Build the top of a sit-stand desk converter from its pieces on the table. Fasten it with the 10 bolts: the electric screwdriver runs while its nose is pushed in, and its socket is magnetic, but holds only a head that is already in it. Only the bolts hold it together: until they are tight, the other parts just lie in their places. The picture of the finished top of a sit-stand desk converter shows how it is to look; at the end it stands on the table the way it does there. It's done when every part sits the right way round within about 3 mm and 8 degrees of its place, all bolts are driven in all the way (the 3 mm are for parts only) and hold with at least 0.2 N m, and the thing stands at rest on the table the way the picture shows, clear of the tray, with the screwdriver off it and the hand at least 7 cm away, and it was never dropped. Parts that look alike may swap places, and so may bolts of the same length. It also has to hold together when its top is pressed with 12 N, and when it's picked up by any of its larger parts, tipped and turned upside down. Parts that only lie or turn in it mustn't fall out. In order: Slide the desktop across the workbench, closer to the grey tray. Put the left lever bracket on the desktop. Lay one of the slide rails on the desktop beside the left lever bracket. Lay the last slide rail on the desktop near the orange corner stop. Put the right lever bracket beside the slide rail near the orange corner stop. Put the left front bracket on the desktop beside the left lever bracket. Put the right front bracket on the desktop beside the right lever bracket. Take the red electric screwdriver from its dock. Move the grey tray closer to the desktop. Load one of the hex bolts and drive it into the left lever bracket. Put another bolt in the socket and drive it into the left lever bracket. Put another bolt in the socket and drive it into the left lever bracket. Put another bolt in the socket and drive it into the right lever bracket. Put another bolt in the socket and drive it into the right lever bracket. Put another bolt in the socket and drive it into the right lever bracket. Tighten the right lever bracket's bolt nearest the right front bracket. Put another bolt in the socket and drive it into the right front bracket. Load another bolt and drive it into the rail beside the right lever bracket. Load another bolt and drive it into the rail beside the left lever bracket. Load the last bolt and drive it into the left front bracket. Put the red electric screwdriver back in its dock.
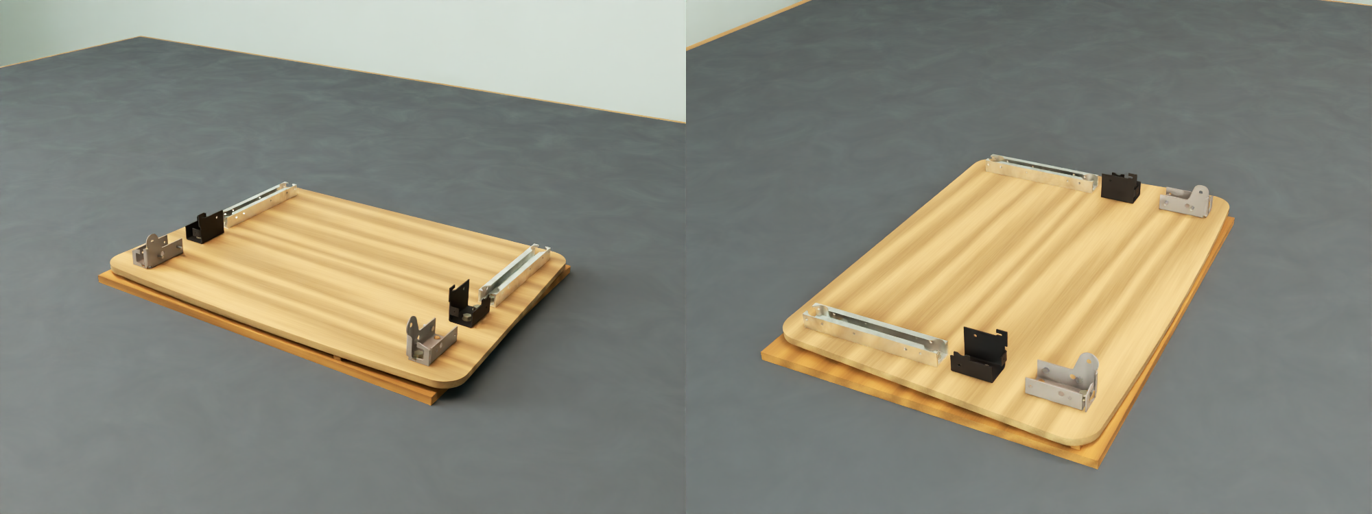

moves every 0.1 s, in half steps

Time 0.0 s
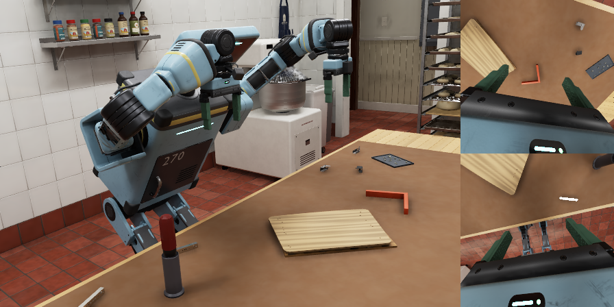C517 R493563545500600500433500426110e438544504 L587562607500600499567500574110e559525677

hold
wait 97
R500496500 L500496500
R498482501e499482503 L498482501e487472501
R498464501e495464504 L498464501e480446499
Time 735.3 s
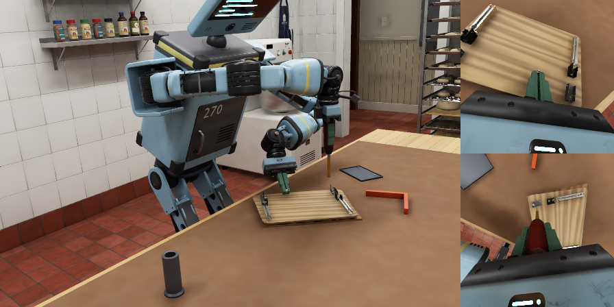C517 R577595595501600500507500400030e509535560 L542635592512562423401500484002e593588684

R444440460501504502500 L524458489483486494500
R439442459 L536460482472480489500
R443452462500504500500 L546466476463474487500
R447464467e453474460 L549468472456472485500
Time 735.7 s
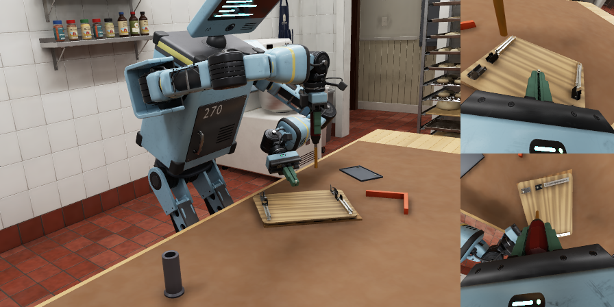C517 R564583586502600500504500400030e498527548 L550626588530542414405502468002e591591686

R461480476501502502500 L546472476458474486500e477534502
R475492486 L541478480463478488500
R486506492e490500491 L531488486474484493500
R499500496 L520488490483490496500
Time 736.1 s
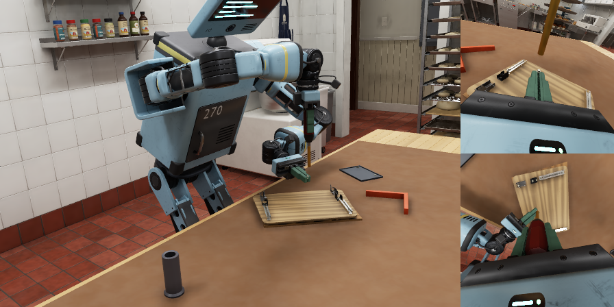C517 R559582584501600500504500400030e492525543 L558622584544520412411500455002e586597686

L507498497492496497500
hold
R500500500
hold
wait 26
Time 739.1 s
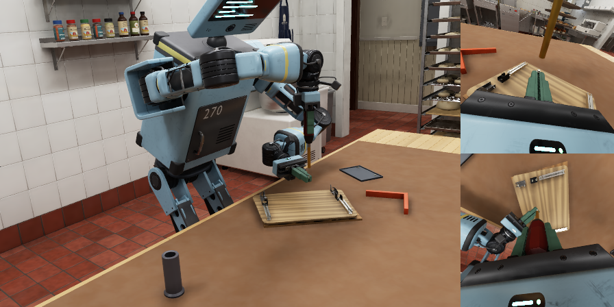C517 R559583583501600500504500400030e492525543 L559622584546516413411500453002e586598686

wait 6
R498504501
R498510501
R498518501
R498524501
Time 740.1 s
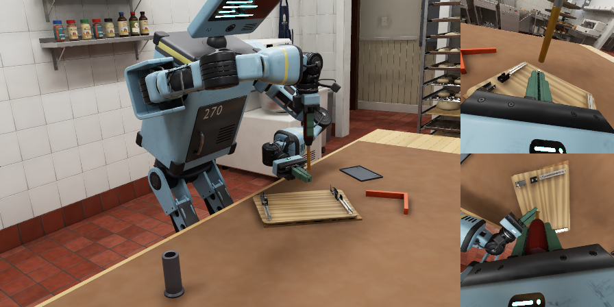C517 R559585584501600500504500400030e492527543 L559622584546516413411500453002e586598686

R498522501
R500516500
R500510500
R500506500
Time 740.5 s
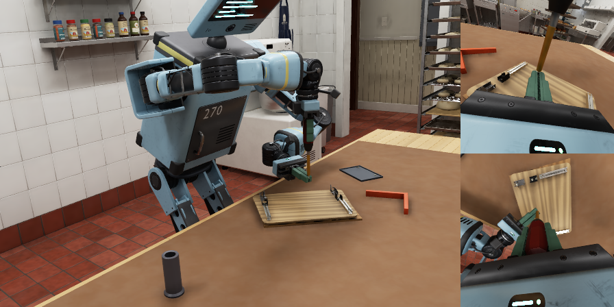C517 R559589584501600500504500400030e493529543 L559622584546516413412500453002e586598686

R502504499500492500500
R503504497500482500500
R502504499499470498500
R501502502499460498500e500500500
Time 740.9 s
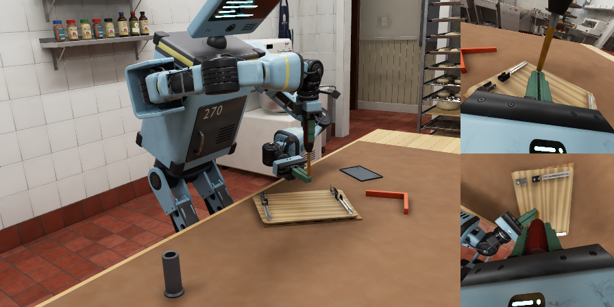C517 R559589583500600501514501401030e493530543 L559622584546517413412500453002e586598686

R500502504499454498500
R498502505500454500500
R496502501500460500500
R497502499502468499500 L499496498
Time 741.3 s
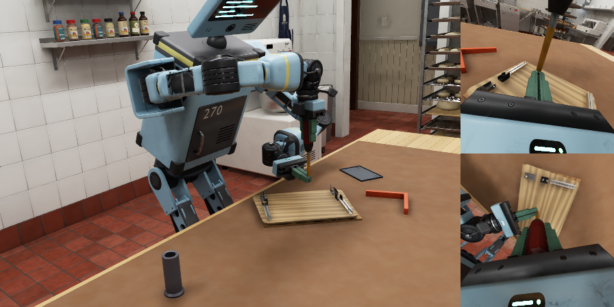C517 R559589584501600500548499412030e493530543 L559622584546516413412500453002e586598686

R499502496502482499500
R500502500500500500500
R503500501500528500500e501494502
R503500501502558499500
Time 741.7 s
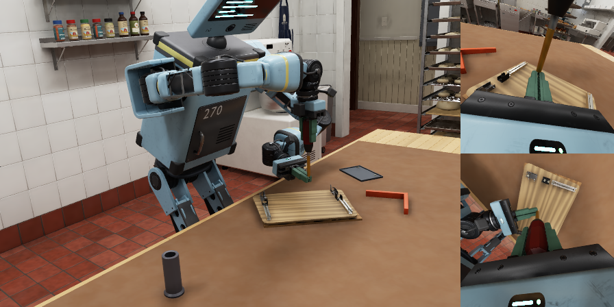C517 R559590584501600500547499412030e493530543 L559622583546516413412500453002e586598686

R500500500502580499500
R500500500502590499500e498488501
R500500500502592499500
R500498500502594499500
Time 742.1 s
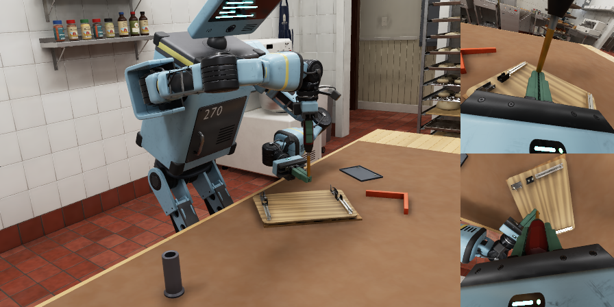C517 R559590583501600500492500400030e493529543 L559622583546516413412500453002e586599686

R500498500502596499500e499488503
R500500500502596499500
R500500500502566499500
R500502500502526499500
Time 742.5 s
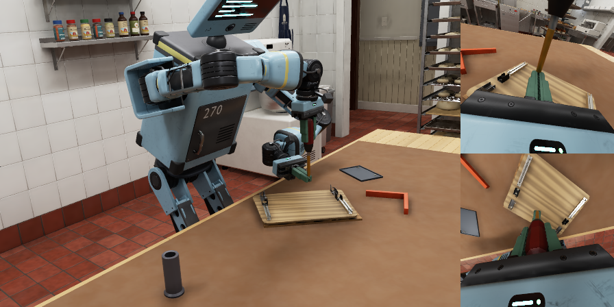C517 R559589583501600500430501429030e493527543 L559622583546516413411500453002e586598686

hold
hold
R501500502500500500500
hold
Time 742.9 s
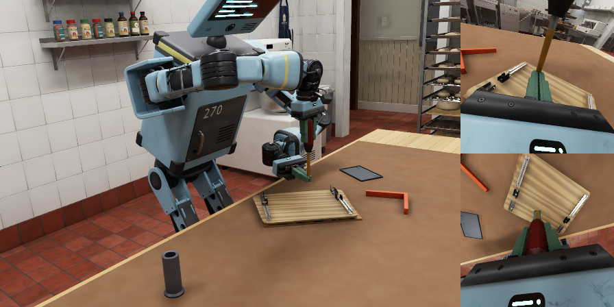C517 R559590583500600500426501433030e493527543 L559622584546516413412500453001e586598686

hold
hold
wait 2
L500500500500500500514
L500500500500500500512
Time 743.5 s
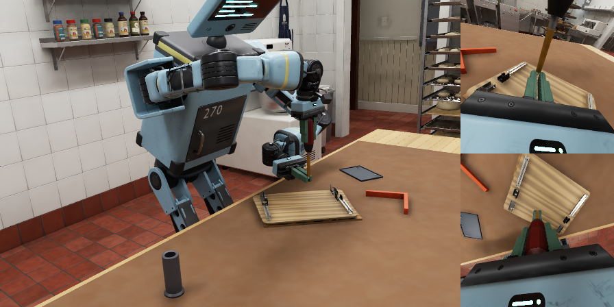C517 R559590583501600500426501433030e493527543 L559622583546516413412500453012e586598686

hold
hold
hold
R500494500
R500488500
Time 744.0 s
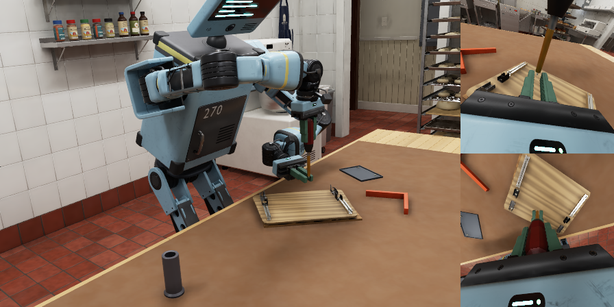C517 R559589583501600501426501433030e493527543 L559622583546516413412500453013e586598686

R500480500
R501476502
R501478502
R501484502
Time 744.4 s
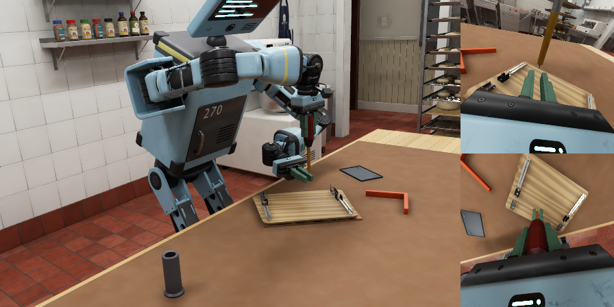C517 R559585583501600501426501433030e492525544 L559622584546516413412500453013e586598686

hold
hold
R498498501
Re498492501
hold
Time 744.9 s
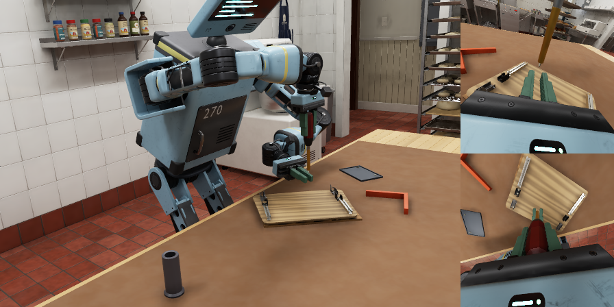C517 R559584583501600501426501433030e492524544 L559622583546516413412500453013e586598686

hold
hold
hold
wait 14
R505500496500496500500 L499500503
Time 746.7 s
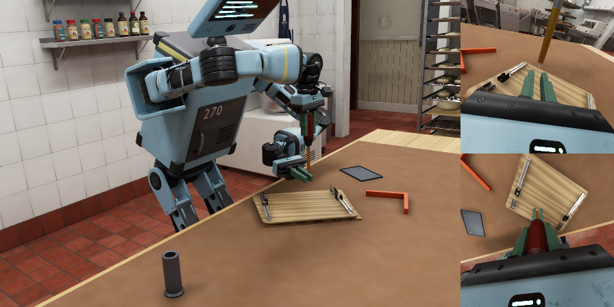C517 R559584583501600501426501433030e492524544 L559622584546516413412500453013e586598686

R511504489500490500500 L495500508
R523510476500480500500 L497502520501498504500
R536516460499466498500 L502504533502498510500
R548520447499454498500 L518508542505496519500
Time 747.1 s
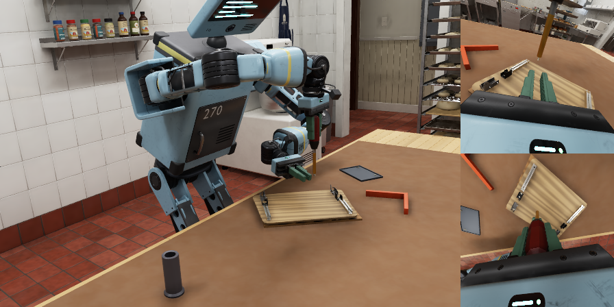C517 R563586579501600501434501425030e494527544 L558622587546518413412498453013e586599690

R556522440500448500500e524526517 L538512548510494532500e526472552
R558526435498444501500 L556516551515490544504
R558528435497442499500 L571516552519486550500
R552530439499444498500 L578518552521482554500
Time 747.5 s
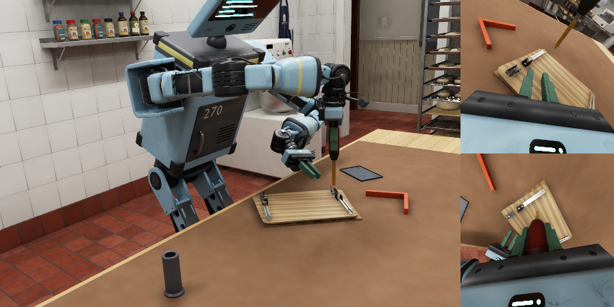C517 R575592566500600501470501405030e500534549 L568625598544538418418479446017e593590703

R544530447499454498500 L580516551521478554500
R532530462497466499500 L580518553522474552500
R520524479497480499500 L578518553524472551500
R511518489499490498500 L578518553525470548500e521438533
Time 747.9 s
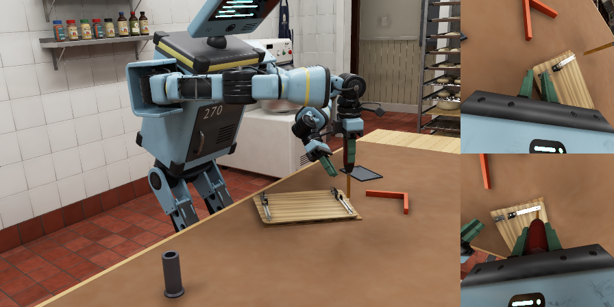C517 R584599556501600501501501400030e506540555 L586629609536566434442460429017e599578715

R505510496500496500500 L578516553526468546500
L579514555527464543500
L577512556528462540500
R498498501 L575512555531460537504
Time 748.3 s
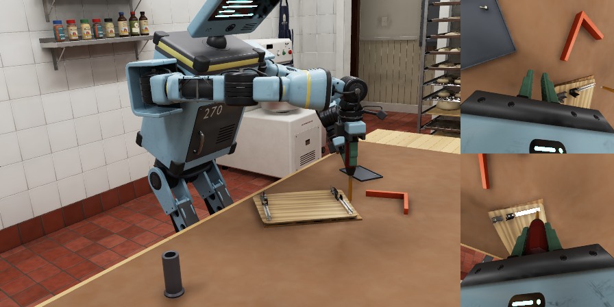C517 R585601555501600500504500400030e507541556 L606632622522589460482464409017e601567719

L575512555533460536500
L574510553532460533500
L570512554532460526500
L557512547529468519500
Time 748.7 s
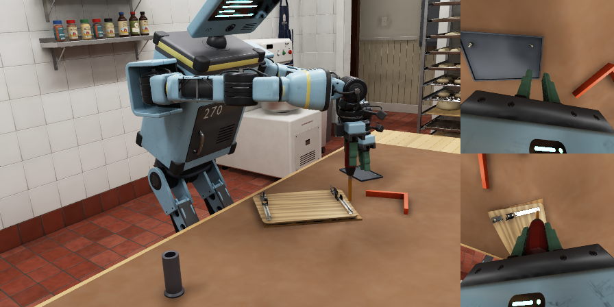C517 R584601555501600500503500400030e507541556 L623635635506599488518487403021e603565715

L540512532520476514500
R500498500 L525510520514484508503
L512510510508492503500
L505506502503498501495
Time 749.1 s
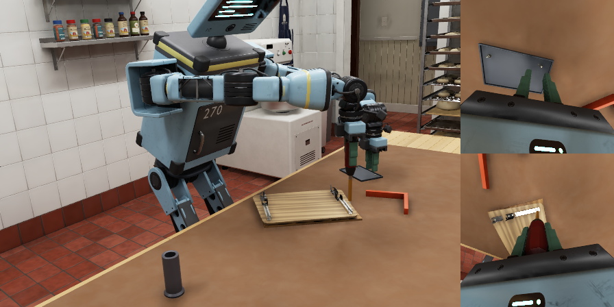C517 R585601555501600500503500400030e507541556 L629637639500600500531500405024e604565710

hold
hold
hold
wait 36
L499500503
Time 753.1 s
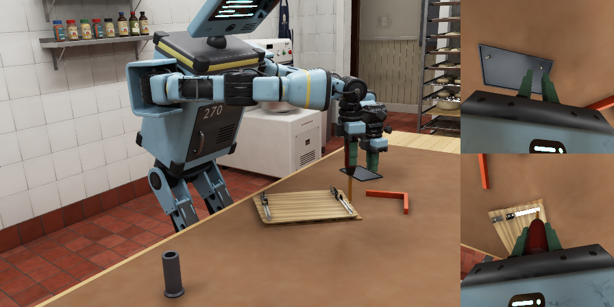C517 R585601555501600500503500400030e507541556 L629638639500600500531500405019e604566710

L498500507
L498500511500500500503
L496500523
L493498533500500500494e497486531
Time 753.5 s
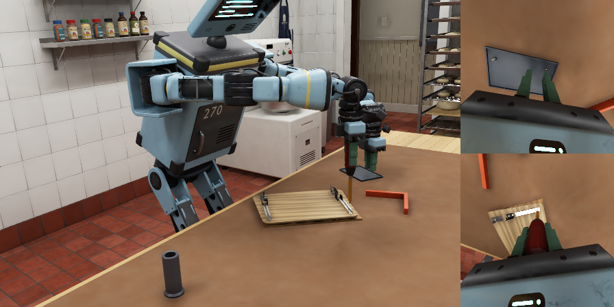C517 R585601555501600501503500400030e507541556 L628638643500600500531500405022e603565713

L492498541
L494498545500500500497
L492502546
L496500545
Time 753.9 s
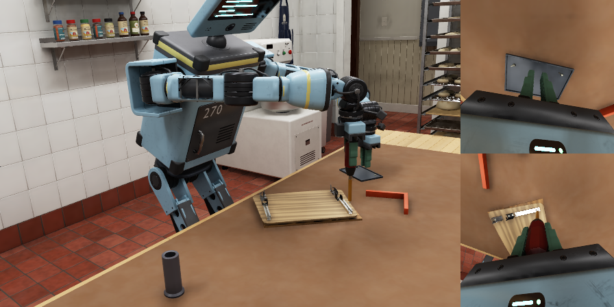C517 R585601555501600500503500400030e507541556 L627637653500600500531500405014e602562722

L496500545
L494498545500500500496
L494500541
L496506534
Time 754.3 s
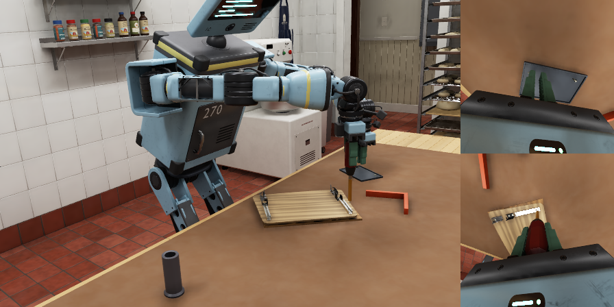C517 R585601555501600500503500400030e507541556 L626637661500600500531500405010e599560730

L496512523
L497514514
L498516507
L501516502
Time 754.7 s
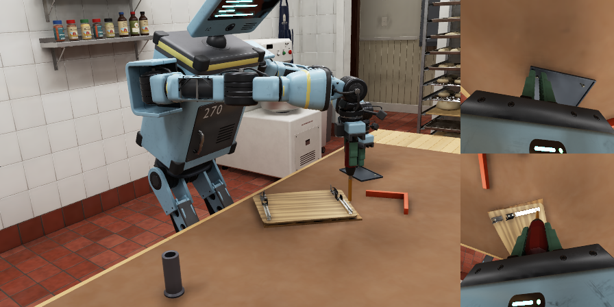C517 R585601555501600500503500400030e507541556 L625641665500600500531500405010e598560733

L500514500
L500508500
hold
L500502500500500500490
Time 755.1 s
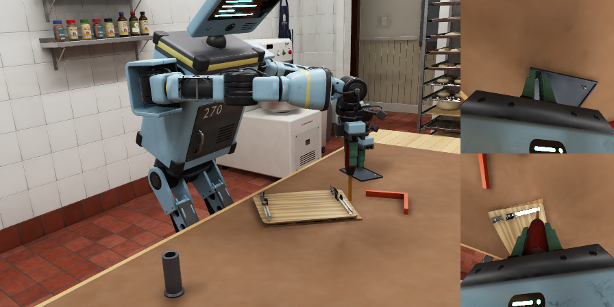C517 R584601555501600500503500400030e507541556 L625642665500600500531500405010e598561732

hold
hold
hold
hold
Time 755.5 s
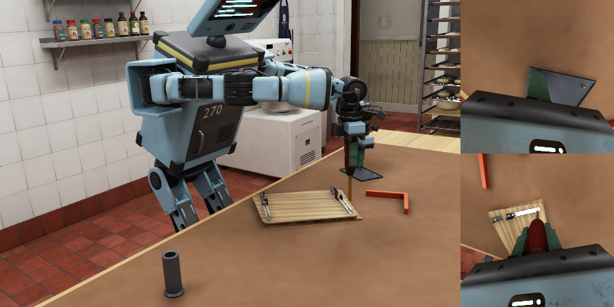C517 R584601555501600500503500400030e507541556 L625641665500600500531500405000e599561732

L500500500
hold
hold
hold
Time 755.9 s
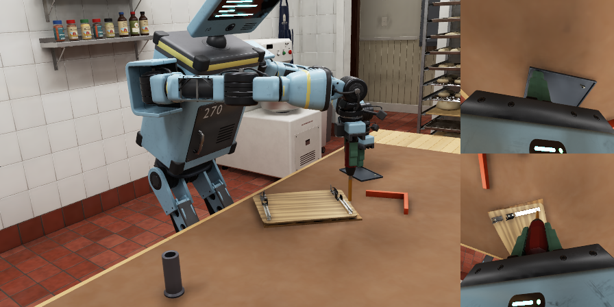C517 R585601555501600500503500400030e507541556 L625641665500600500531500405000e599561732

hold
hold
hold
hold
hold
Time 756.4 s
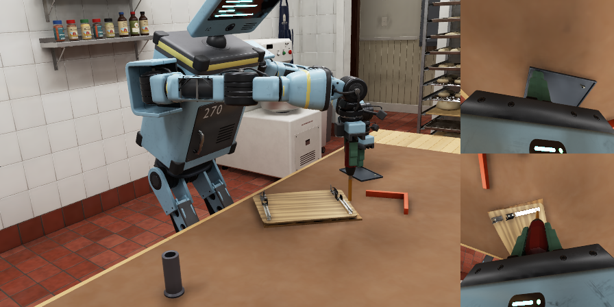C517 R585601555501600500503500400030e507541556 L625641665500600500531500405000e599561732

hold
hold
hold
hold
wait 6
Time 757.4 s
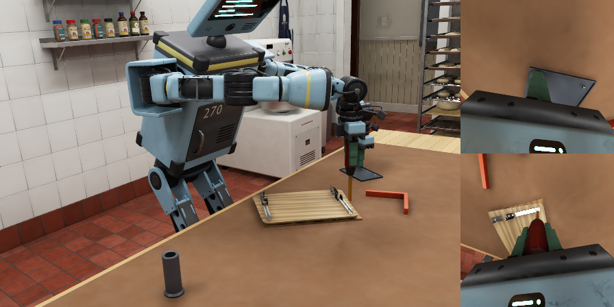C517 R585601555501600500503500400030e507541556 L625641665500600500531500405000e599561732

hold
hold
hold
hold
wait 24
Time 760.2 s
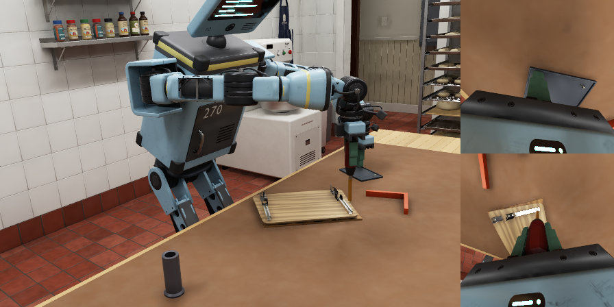C517 R585601555501600500503500400030e507541556 L625641665500600500531500405000e599561732

hold
hold
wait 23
L500500500
L500496500500500500514
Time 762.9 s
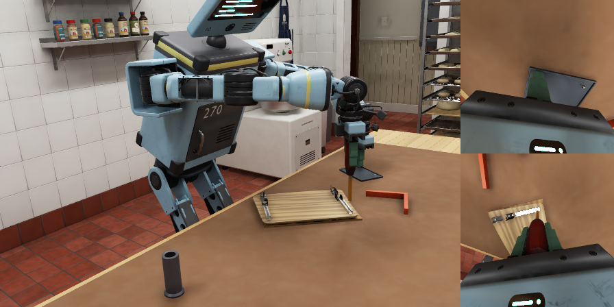C517 R585601555501600500503500400030e507541556 L625641665500600500531500405000e599561732

L497490499500500500507
L495486498500500500503
L493484498
L493484498500500500504
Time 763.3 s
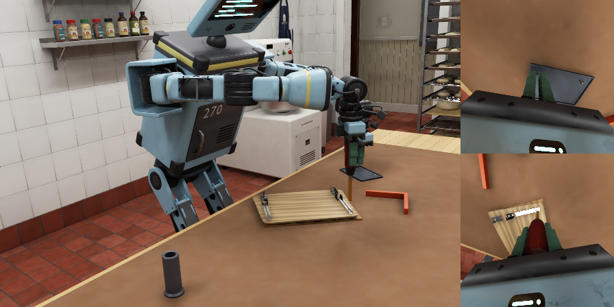C517 R585601555501600500503500400030e507541556 L624639665500600500531500405008e598560733

L495488498
L497492497
hold
hold
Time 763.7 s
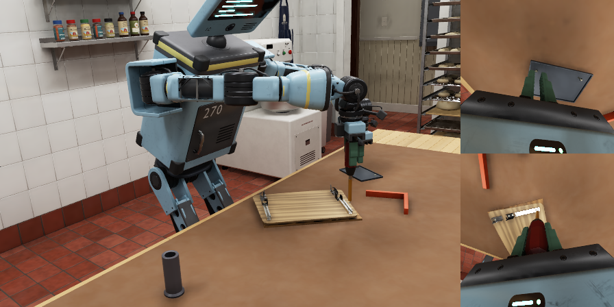C517 R585601555501600500503500400030e507541556 L624637664500600500531500405012e598560733

hold
hold
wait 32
L500500500500490500500
L501500502500478500503
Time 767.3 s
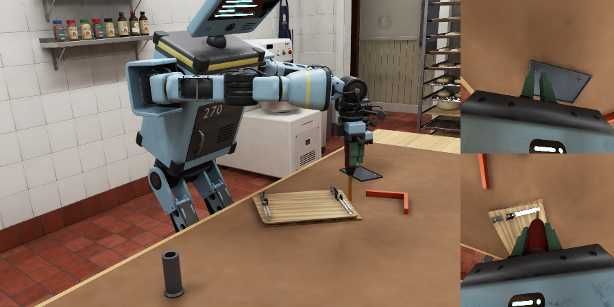C517 R585601555501600500503500400030e507541556 L624637664500600500536500407012e598560733

L501500502500456500500
L501500502500436500497
L501500504500422500500
L502500506500412500500
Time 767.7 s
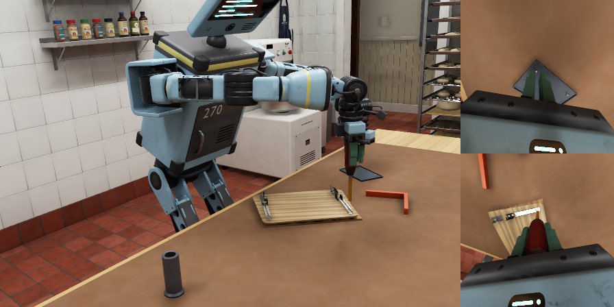C517 R585601555501600500503500400030e507541556 L624637665500600500577500437009e598560734

L501500504500406500500
L500500504500406500500e501496502
L501500502500408500500
L501500502500406500500
